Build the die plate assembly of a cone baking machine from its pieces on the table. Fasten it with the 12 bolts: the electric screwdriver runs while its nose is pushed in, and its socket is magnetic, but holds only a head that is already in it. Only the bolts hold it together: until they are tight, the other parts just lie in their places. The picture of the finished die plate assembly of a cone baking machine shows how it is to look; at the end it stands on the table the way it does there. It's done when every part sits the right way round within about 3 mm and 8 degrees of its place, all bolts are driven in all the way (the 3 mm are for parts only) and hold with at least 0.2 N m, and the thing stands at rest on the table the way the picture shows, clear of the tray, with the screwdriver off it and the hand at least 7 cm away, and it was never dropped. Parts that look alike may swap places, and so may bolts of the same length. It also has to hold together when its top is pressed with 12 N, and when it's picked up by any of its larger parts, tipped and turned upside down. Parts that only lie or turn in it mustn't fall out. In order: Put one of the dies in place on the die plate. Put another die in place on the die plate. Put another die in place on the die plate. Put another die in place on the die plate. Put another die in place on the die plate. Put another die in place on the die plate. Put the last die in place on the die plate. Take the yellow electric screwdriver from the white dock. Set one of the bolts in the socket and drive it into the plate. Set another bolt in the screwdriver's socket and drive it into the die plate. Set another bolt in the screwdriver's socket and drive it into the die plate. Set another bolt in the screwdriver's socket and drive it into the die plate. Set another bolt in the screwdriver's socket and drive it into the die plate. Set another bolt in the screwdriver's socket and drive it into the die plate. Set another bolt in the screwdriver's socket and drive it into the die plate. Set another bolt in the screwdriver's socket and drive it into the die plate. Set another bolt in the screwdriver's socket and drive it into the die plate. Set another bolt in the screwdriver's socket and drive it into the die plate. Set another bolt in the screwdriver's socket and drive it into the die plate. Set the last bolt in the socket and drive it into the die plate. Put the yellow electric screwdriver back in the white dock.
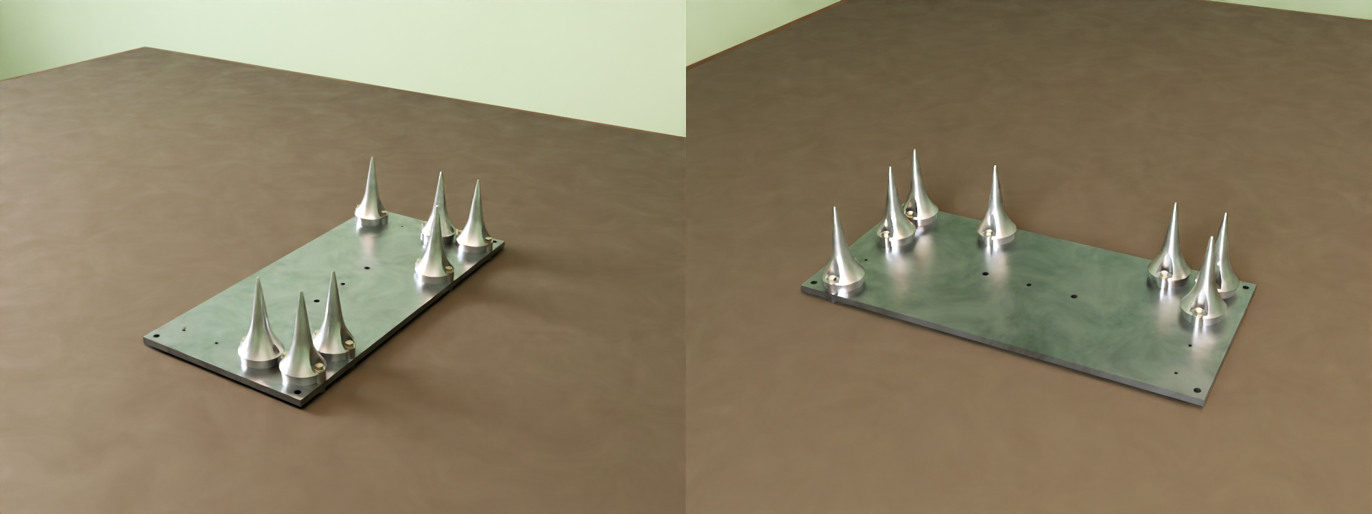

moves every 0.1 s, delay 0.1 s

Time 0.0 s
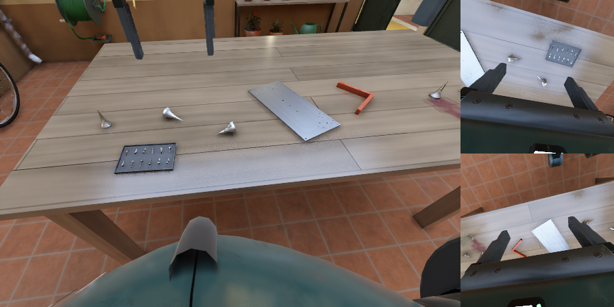C548 R571524320501600499401500488110e608488260 L473540341499600502401499487110e418513298

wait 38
R500499500 L500499500
R500494500e500494500 L500494500
R500485500e500485500 L500485500e500485500
R500477500e500477500 L500477500e500477500
R500474500e501473500 L500474500e500473500
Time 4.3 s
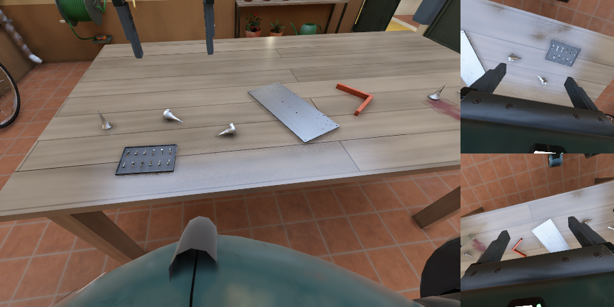C548 R571524320501600499401500488110e608488260 L473540341499600502401499487110e418513298

R500473500e501472500 L500473500e499472500
R500476500e502474500 L500476500e499475501
R500482500e502480500 L500482500e499482501
R500492500 L500491500
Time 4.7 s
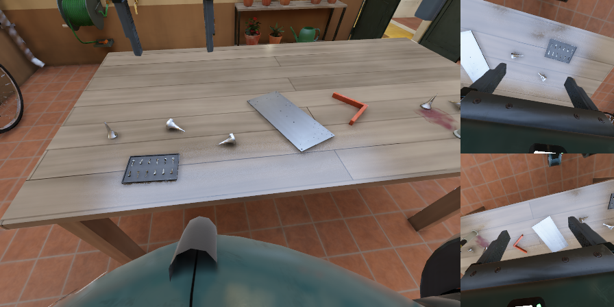C548 R571523320501600499401500488110e607488260 L473539341499600502401500487110e418512298

L500498500
R500500500
hold
hold
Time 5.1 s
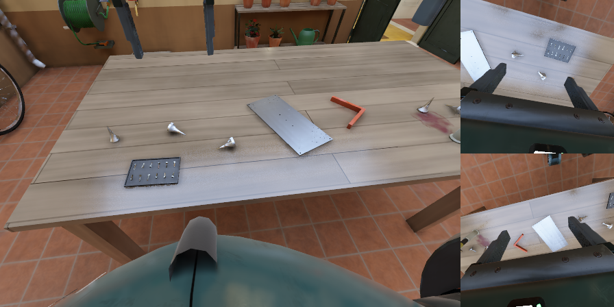C548 R571524320501600499401500488110e608488260 L473540341499600502401499487110e418513298

hold
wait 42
B501499500
B502496500
B505491500
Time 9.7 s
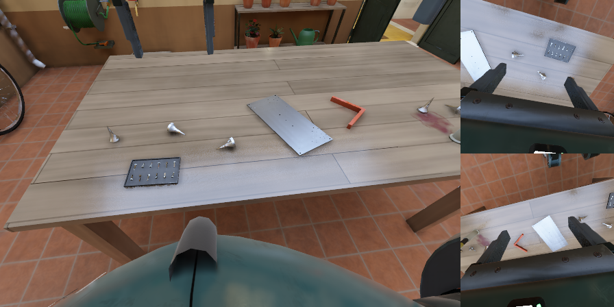C548 R571523320501600499401501488110e608488260 L473539341499600502401500487110e419513298

B508487500
B511482500
B514478500
B516474500
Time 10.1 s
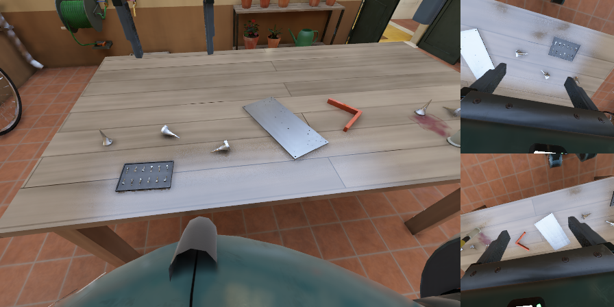C548 R571523320501600499401501488110e607488259 L473539341499600502401500487110e417513298

B518471500
B519468500
B521466500
B522463500
